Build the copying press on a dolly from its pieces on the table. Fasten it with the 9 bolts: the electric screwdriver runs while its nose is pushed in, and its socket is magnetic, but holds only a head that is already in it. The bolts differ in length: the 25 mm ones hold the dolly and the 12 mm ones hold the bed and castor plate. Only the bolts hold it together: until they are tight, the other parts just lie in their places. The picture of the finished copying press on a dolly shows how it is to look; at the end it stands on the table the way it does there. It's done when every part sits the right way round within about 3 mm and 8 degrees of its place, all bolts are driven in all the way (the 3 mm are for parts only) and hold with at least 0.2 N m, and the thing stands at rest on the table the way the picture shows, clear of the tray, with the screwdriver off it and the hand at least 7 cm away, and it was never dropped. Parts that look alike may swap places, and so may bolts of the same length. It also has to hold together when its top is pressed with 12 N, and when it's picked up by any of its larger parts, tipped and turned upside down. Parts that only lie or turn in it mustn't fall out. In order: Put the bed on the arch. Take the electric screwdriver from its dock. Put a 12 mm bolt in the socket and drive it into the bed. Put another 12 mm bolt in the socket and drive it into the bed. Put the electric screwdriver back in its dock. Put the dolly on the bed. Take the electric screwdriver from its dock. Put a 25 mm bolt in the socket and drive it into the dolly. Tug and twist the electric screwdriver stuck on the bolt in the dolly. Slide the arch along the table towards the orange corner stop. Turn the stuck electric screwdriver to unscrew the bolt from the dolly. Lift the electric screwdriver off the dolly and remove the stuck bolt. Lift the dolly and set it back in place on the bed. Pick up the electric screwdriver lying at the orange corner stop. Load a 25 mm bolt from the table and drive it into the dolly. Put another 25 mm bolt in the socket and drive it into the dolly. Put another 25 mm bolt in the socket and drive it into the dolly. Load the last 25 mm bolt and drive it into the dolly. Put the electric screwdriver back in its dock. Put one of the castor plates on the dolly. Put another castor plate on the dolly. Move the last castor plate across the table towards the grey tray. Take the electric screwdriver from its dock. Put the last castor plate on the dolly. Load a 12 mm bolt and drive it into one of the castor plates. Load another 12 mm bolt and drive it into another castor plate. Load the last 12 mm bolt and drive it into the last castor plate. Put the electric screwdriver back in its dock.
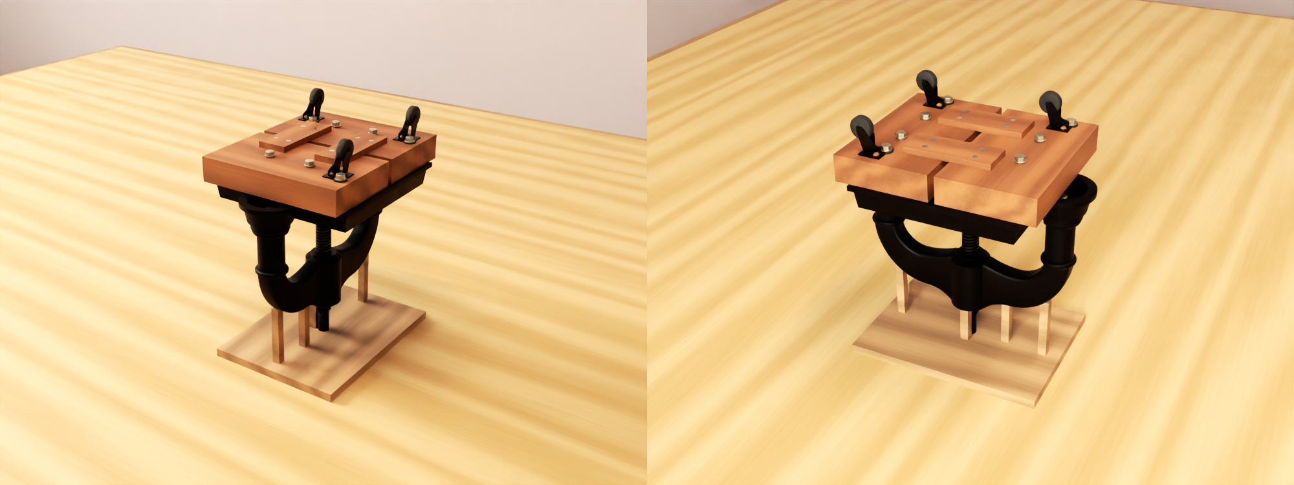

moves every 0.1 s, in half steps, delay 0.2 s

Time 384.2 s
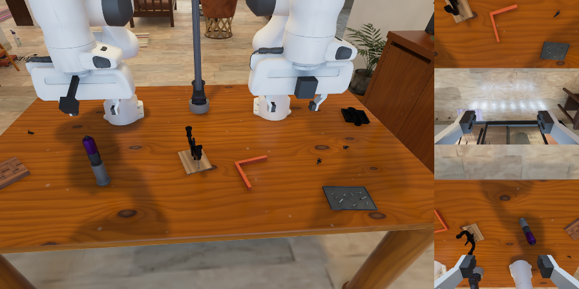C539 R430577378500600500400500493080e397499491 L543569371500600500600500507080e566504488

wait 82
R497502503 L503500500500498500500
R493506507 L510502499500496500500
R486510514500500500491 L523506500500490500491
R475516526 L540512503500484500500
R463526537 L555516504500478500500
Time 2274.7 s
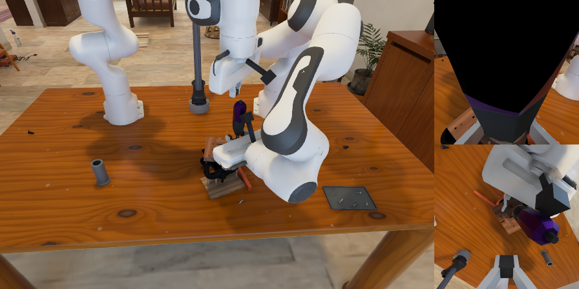C539 R514581410500600500444500417000e417507479 L515611405454511588588492547034e579542447

hold
hold
hold
hold
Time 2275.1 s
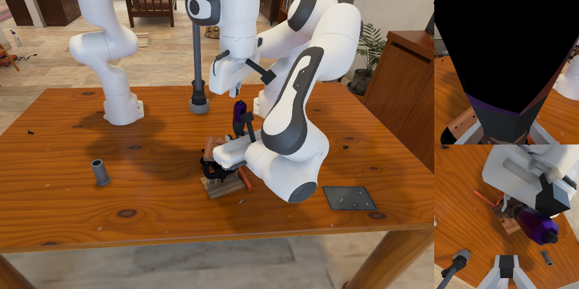C539 R514581410500600500444500417000e417507479 L515611405454511588588492547034e579542447

hold
hold
hold
hold
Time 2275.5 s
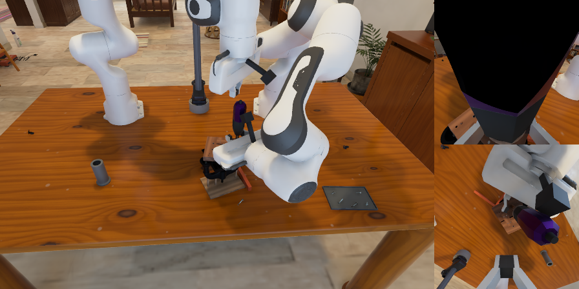C539 R514581410500600500444500417000e417507479 L515611405454511588588492547034e579542447

hold
hold
hold
hold
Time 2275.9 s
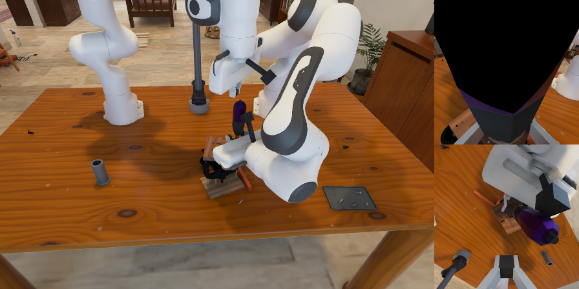C539 R514581410500600500444500417000e417507479 L515611405454511588588492547034e579542447

L501500499499500499500
L501502496497500497500
L503502494494502497500
L503502494494502497500
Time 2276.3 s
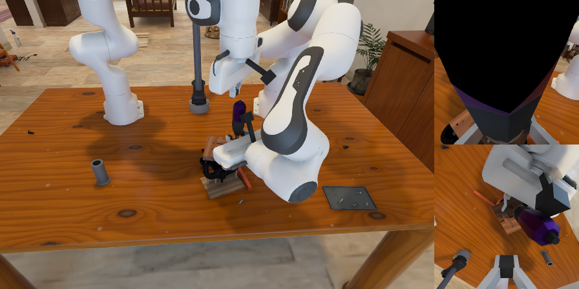C539 R514581410500600500444500417000e417507479 L515611404454512588588491547034e579542447

L503500494494500497500
L503502494494500497500
L501502496494500497500
hold
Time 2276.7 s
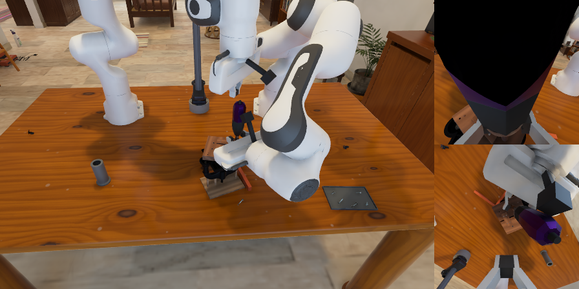C539 R514581410500600500444500417000e417507479 L516611403455516588588491547034e579541447

hold
L500500500
L500500500500500500494
hold
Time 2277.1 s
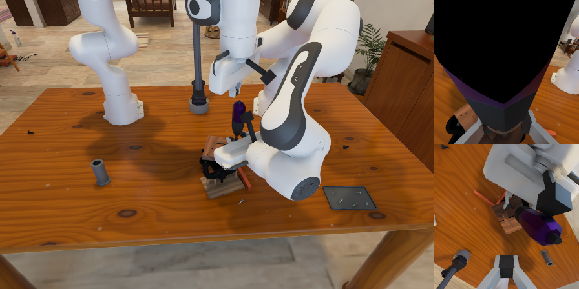C539 R514581410500600500444500417000e417507479 L516611403455518588588491547034e578541448

L500500500500500500494
hold
L500500500500500500494
hold
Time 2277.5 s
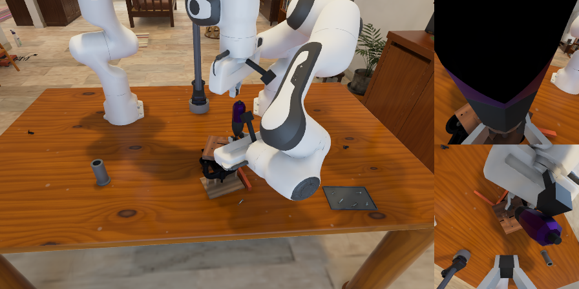C539 R514581410500600500444500417000e417507479 L516611403455518588588491547022e578541448

L500500500500500500494
hold
L500500500500500500497
hold
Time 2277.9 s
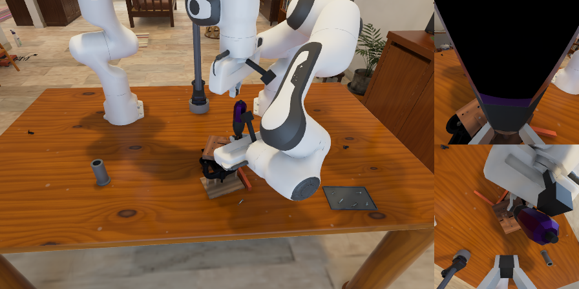C539 R514581410500600500444500417000e417507479 L516611403455518587588491547011e578541448

L500500500500500500497
L501500499499500499497
L501500499499500499497
hold
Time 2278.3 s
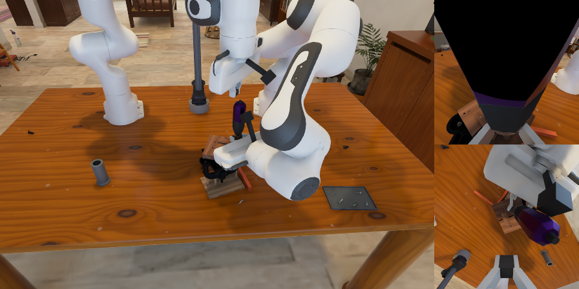C539 R514581410500600500444500417000e417507479 L516611403455518588588492547011e578541448

hold
hold
hold
hold
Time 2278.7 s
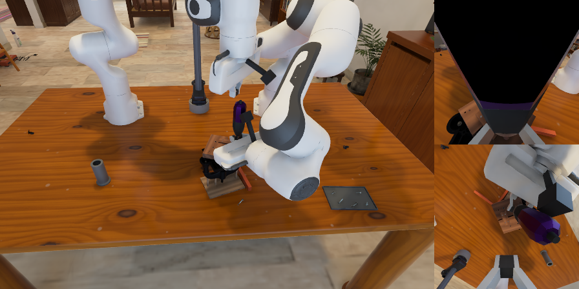C539 R514581410500600500444500417000e417507479 L516611403455518587588491547011e578541448

hold
hold
hold
hold
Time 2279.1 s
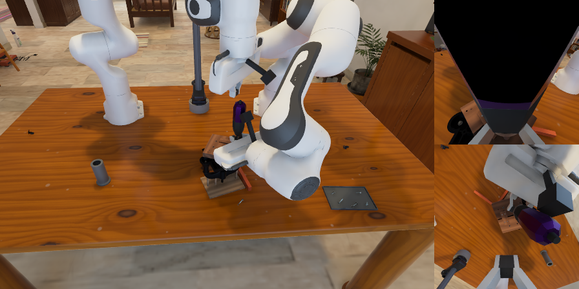C539 R514581410500600500444500417000e417507479 L516611403455518588588491547011e578541448

hold
hold
hold
hold
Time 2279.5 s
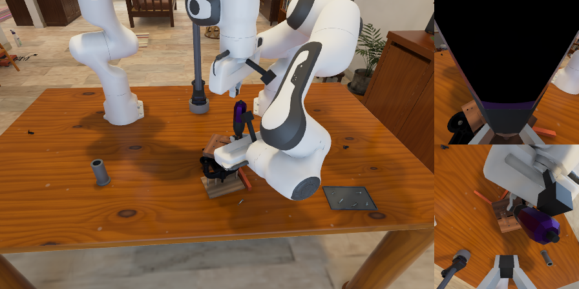C539 R514581410500600500444500417000e417507479 L516611403456519588588491546011e578541448

hold
L500500500
hold
L500500500499502501497
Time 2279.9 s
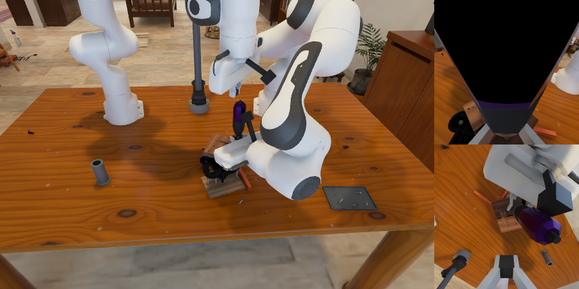C539 R514581410500600500444500417000e417507479 L516611403455519587588491547011e578540448

hold
L499500499500498500500
hold
hold
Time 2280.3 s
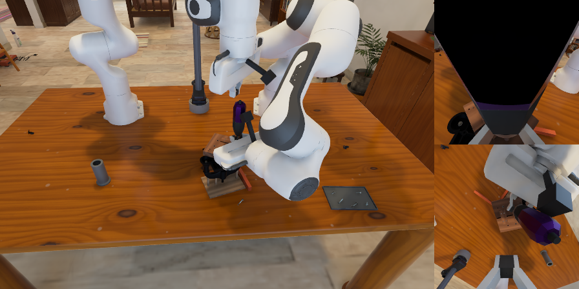C539 R514581410500600500444500417000e417507479 L516611403456518588588491546011e578541447

hold
hold
hold
hold
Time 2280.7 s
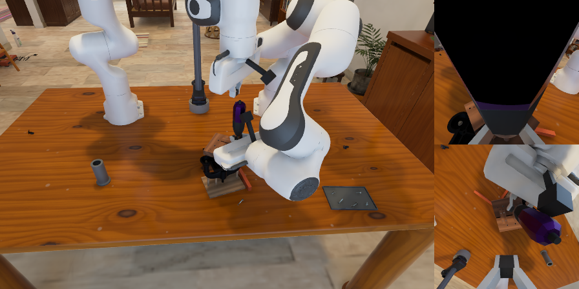C539 R514581410500600500444500417000e417507479 L516611403456518588588491546011e578541447

hold
hold
L499500499499500501500
hold
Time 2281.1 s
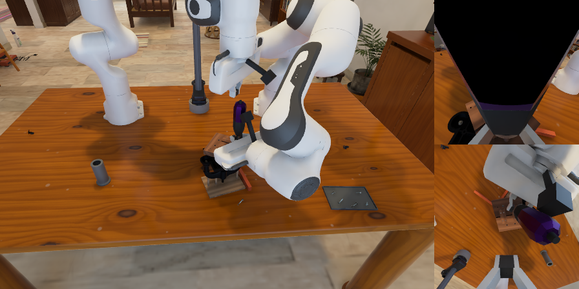C539 R514581410500600500444500417000e417507479 L516611403455518588588491547011e578541448

hold
hold
hold
hold
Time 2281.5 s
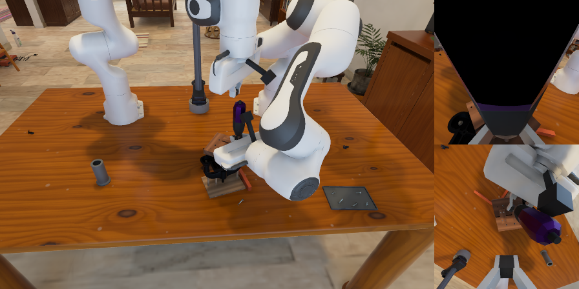C539 R514581410500600500444500417000e417507479 L516611403456518588588491546011e578541448

hold
hold
hold
hold
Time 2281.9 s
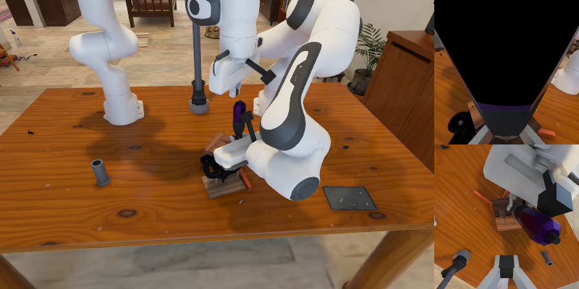C539 R514581410500600500444500417000e417507479 L516611403456518588588491546011e578541448

hold
hold
hold
L501500499
